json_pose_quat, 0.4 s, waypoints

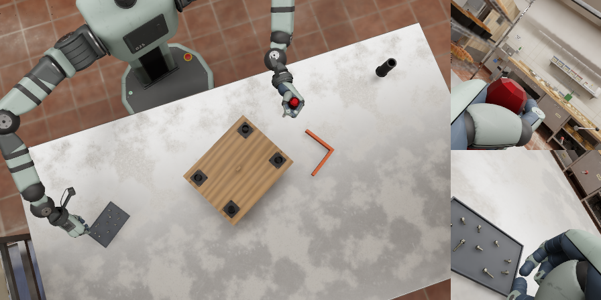R 497 -549 75, -4 3 -100, 100 6 -3, 0, tips 15 31 91, 16 48 92, 5 36 62, -8 34 55. L 613 198 368, 57 -82 6, -82 -57 -4, 0, tips 30 -53 87, 17 -29 61, 5 -28 61, -8 -25 56. Base. Camera 725 -89 1418, -13 8 -99, 55 83 0
{"right": {"position": [0.497, -0.549, 0.075], "rotation": [0.023, -0.685, -0.728, 0.002], "gripper": 0.000, "thumb": [0.015, 0.031, 0.091], "index": [0.016, 0.048, 0.092], "middle": [0.005, 0.036, 0.062], "ring": [-0.008, 0.034, 0.055]}, "left": {"position": [0.613, 0.198, 0.368], "rotation": [0.322, 0.600, -0.331, 0.653], "gripper": 0.000, "thumb": [0.030, -0.053, 0.087], "index": [0.017, -0.029, 0.061], "middle": [0.005, -0.028, 0.061], "ring": [-0.008, -0.025, 0.056]}, "base": [0.000, 0.000, 0.000]}

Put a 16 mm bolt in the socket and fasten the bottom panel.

{"right": {"position": [0.492, -0.529, 0.064], "rotation": [0.028, -0.842, -0.534, -0.073]}, "left": {"position": [0.613, 0.198, 0.369], "rotation": [0.321, 0.602, -0.331, 0.652], "thumb": [0.028, -0.063, 0.080], "index": [0.018, -0.038, 0.045], "middle": [0.005, -0.037, 0.047], "ring": [-0.008, -0.034, 0.040]}}
